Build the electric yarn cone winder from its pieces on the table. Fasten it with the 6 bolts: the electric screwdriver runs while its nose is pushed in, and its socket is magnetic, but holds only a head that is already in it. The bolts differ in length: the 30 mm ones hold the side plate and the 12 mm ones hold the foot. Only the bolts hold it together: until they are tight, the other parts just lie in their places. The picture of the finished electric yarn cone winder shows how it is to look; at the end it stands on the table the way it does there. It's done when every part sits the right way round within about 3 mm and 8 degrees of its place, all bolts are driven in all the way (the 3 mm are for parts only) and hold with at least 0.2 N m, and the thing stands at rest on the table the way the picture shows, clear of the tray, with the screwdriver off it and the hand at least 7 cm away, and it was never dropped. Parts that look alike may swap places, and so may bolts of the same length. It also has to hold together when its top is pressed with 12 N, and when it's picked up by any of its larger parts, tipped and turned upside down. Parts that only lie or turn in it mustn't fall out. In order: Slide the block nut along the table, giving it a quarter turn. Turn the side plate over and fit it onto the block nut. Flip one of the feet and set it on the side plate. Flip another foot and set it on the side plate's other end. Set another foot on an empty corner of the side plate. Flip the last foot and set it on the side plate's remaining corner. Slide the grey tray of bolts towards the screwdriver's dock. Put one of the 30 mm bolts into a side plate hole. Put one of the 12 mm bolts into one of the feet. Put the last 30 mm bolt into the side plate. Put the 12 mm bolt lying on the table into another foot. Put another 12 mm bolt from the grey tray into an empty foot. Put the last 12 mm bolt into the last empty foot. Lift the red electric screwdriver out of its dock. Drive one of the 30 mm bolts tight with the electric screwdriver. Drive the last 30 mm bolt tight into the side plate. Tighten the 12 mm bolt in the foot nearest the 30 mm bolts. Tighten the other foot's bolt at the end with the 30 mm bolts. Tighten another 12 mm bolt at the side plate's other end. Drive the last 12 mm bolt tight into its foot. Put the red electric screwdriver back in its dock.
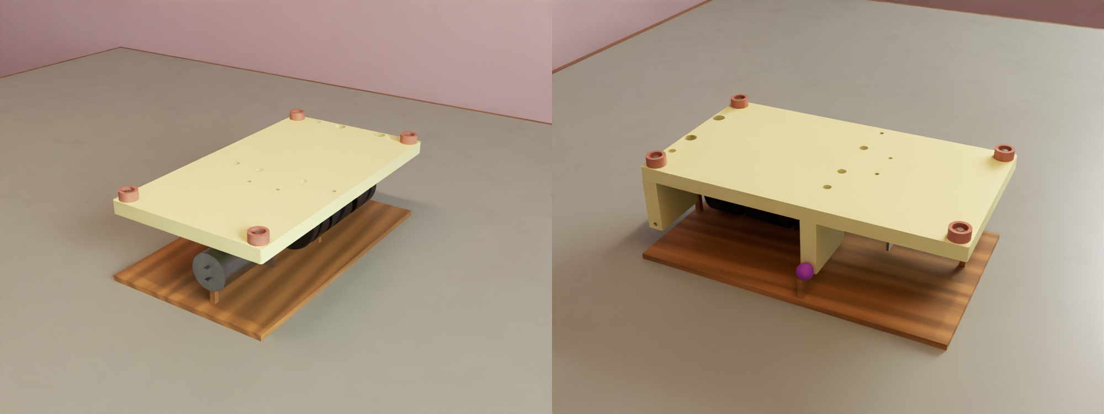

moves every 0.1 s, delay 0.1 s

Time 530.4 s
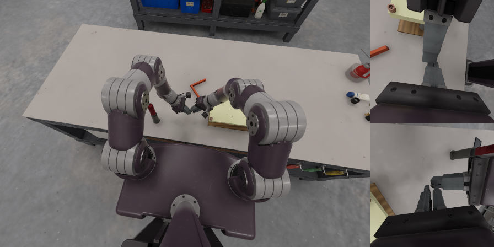C566 R512706360442581508420441512010e549601317 L509710358557582490484499401002e471598339

R500500498500500500490
hold
R500499499
hold
hold
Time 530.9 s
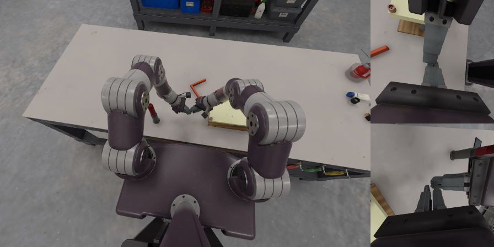C566 R512706360442581508420441512010e549601317 L509710358557582490484499401002e471598339

hold
hold
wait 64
L500499499500500500515
L500499499500500500508
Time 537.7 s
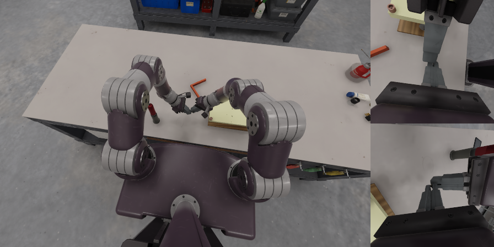C566 R512706360442581508420441512005e549601317 L509710358557582490484499401002e471598339

hold
hold
R501498499 L499498499
R505493498 L494493500502502501500
R510487499500500499500 L487485502504504501500
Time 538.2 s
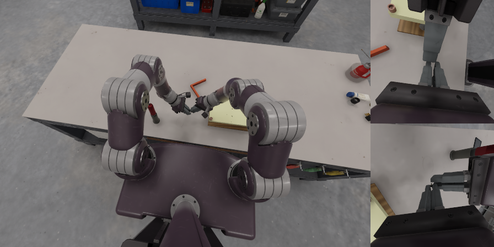C566 R513706360442581508420441512005e549601317 L508709358557582490484499401009e471598339

R517483504500500496500 L476471504507506503500
R524483511499500492500 L467460505509508504500
R531489521497500486500 L463451507510510505500
R536495530497500480500 L462448508509511505500
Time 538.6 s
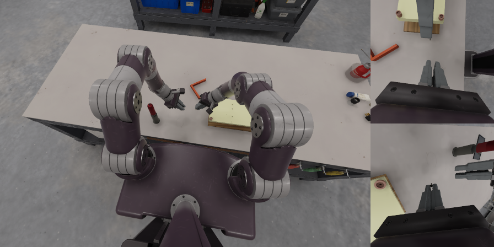C566 R521699364449585508416448513005e552594317 L497696361553585495475510404009e465586336

R538499536497500477500e497501520 L461448509509511506500
R538499537497501477500 L461450508509511506500e483461479
R538499536497501477500 L462456508508511506500
R537500533497501477500 L461464507508511506500
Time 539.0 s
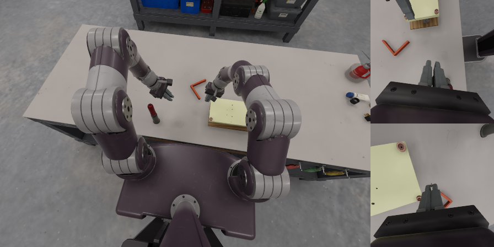C566 R537700378477597502404477515005e552594325 L481676364546589500459521411009e457568327

R529504526498500482500 L461474508508511507500
R518510517500500488500 L461483508508511507500
R509513508501500494500 L461490508507511507500
R503513502 L461495508508511507500
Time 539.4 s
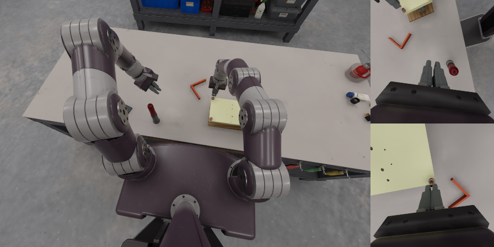C566 R548703387499600499401499516005e551603331 L464666368538592504444527422009e451560321

R500508499 L461499507508512507500
R500502500 L461501507507512508500
L460502508507511508500
L461503508507511508500
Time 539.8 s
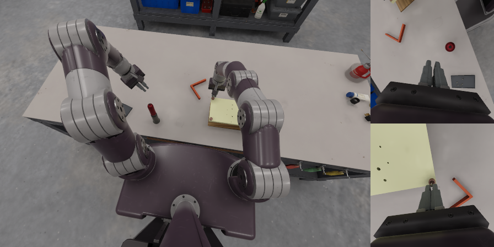C566 R548706388500600499401500516005e551607331 L448666372530595509429529435009e445560321

L461504508507511508500
L461507508507511508500
L461512508507512509500
L461518508506512509500
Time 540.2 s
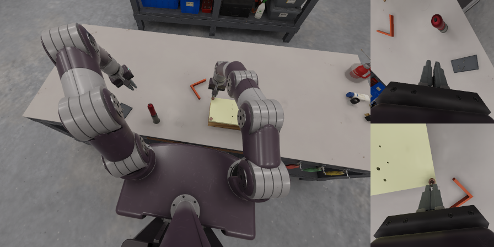C566 R548706388500600499401500516005e551607331 L432669375523596514417527451009e439563321

L461527508506511509500
L460536508506511509500
L461546508505511509500
L461553508505511510500
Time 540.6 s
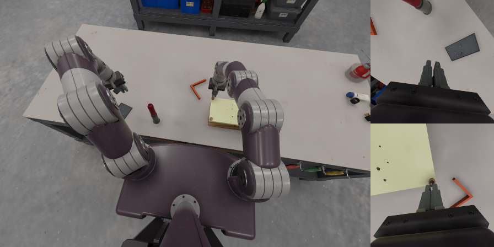C566 R548706388500600499401500516005e551607331 L415682379514597519407520468009e431573325

L462559507506512510500
L462560507506512510500
L462557507505511510500
L464551507504510510500
